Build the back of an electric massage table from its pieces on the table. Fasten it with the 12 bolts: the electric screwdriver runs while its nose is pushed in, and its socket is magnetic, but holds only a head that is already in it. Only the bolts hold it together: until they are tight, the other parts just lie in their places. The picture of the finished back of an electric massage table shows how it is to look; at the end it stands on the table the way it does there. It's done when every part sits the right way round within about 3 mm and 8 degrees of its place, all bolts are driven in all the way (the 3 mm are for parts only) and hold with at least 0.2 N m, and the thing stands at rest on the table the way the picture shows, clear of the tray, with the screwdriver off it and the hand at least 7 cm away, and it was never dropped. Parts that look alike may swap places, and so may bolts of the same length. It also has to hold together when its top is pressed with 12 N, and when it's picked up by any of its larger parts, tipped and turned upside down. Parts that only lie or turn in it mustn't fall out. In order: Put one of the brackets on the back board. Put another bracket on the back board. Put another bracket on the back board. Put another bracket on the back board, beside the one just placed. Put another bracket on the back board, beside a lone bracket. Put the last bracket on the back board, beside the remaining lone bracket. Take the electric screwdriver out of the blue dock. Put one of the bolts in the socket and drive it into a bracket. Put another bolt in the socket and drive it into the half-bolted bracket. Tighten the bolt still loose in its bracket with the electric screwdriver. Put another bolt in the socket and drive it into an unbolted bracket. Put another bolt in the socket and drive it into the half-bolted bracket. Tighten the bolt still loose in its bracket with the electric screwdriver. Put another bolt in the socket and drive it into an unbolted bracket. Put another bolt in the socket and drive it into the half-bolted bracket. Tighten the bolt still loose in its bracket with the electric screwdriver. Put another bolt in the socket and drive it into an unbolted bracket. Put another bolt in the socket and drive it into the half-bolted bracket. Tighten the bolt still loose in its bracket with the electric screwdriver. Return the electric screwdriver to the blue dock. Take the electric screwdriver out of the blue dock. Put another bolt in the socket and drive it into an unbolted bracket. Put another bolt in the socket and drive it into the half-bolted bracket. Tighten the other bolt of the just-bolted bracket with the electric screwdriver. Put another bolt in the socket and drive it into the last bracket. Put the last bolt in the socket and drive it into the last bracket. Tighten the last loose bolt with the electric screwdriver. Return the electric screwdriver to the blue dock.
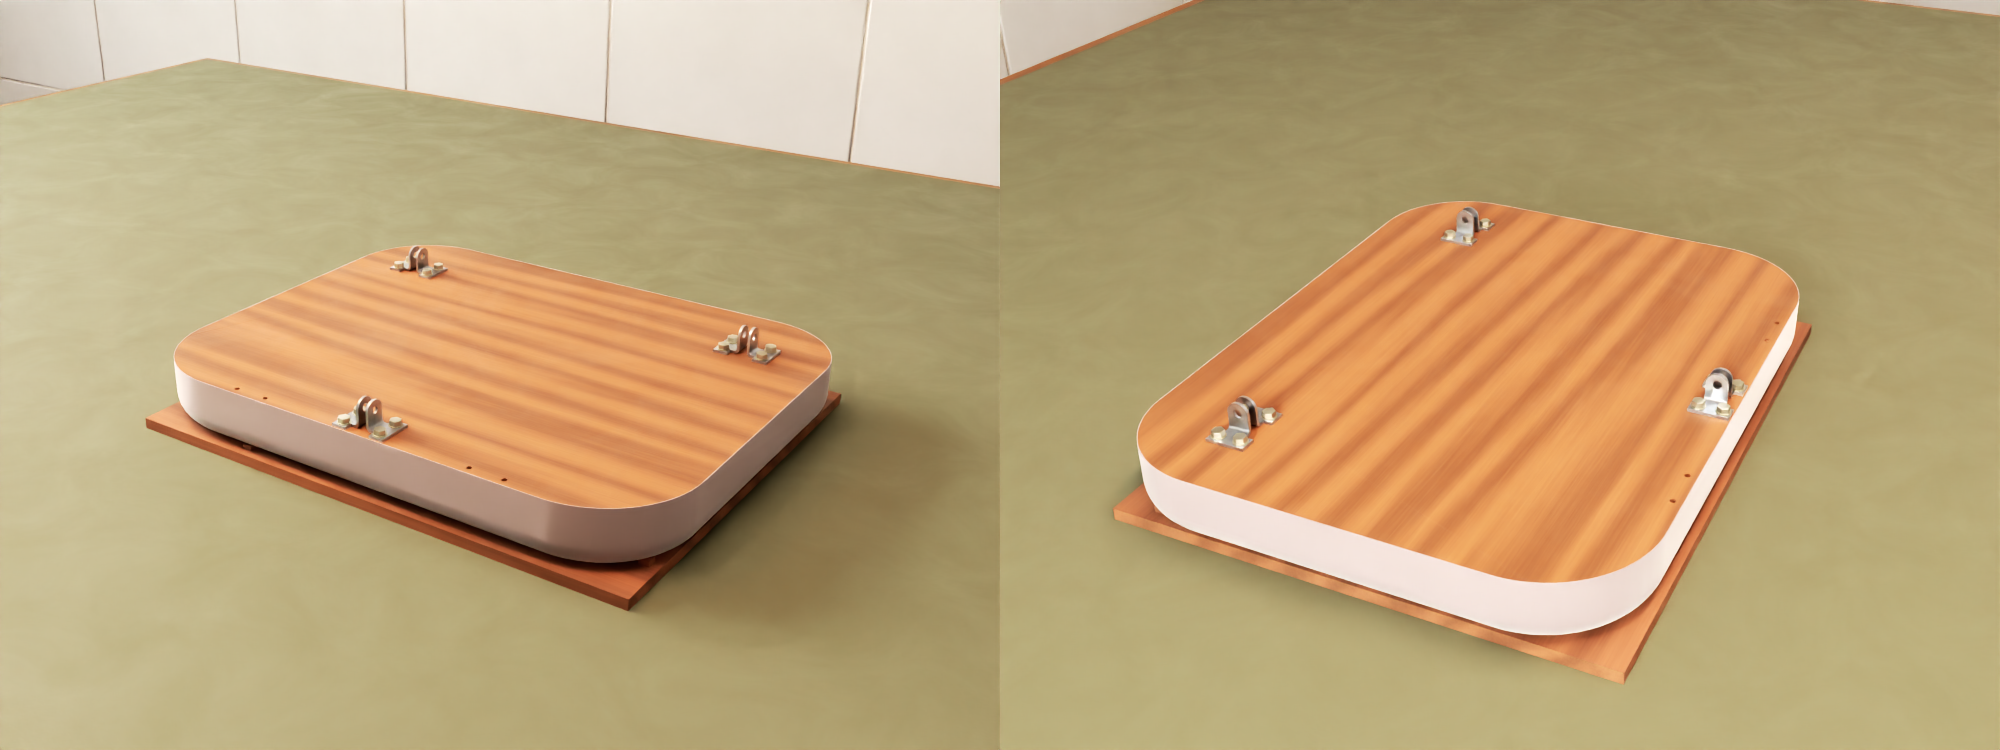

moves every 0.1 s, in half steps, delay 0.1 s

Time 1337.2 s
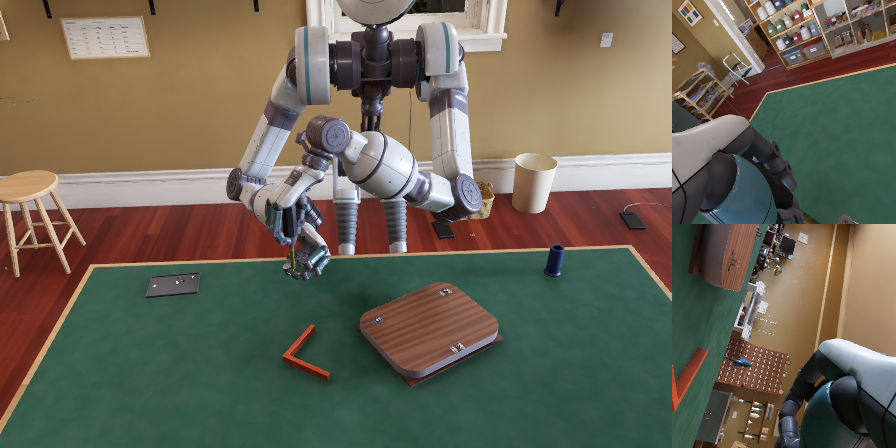C532 R469717533446518417578474444000t524551632i528564635m509556580e417734687 L469684533501600498573500569021t527461653i534421654m508420655e577693584

hold
hold
hold
hold
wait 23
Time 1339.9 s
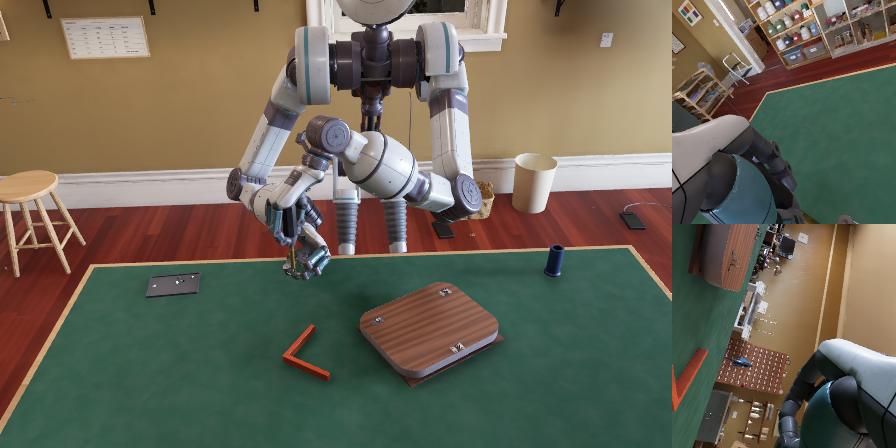C532 R469717533446518417578474444000t524551632i528564635m509556580e417734687 L469684533501600498573500569021t527461653i534421654m508420655e577693584

hold
hold
Li498512496
hold
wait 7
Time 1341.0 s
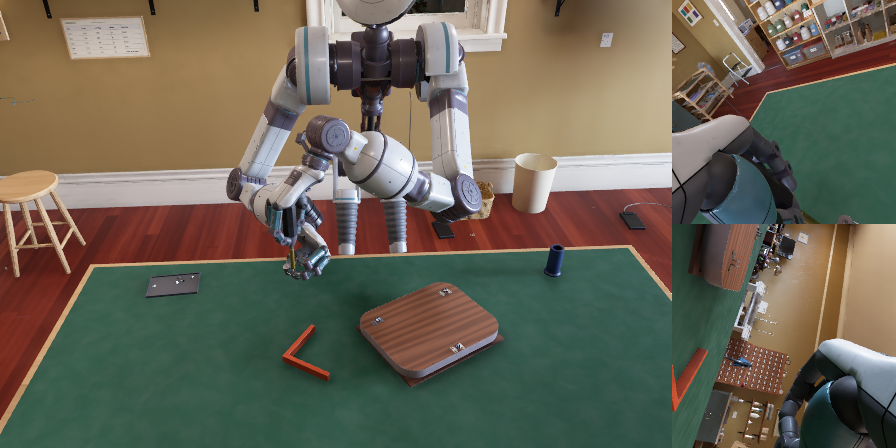C532 R469717533446518417578474444000t524551632i528564635m509556580e417734687 L469684533501600498573500569020t527461653i535421654m508420655e577693584

hold
hold
hold
hold
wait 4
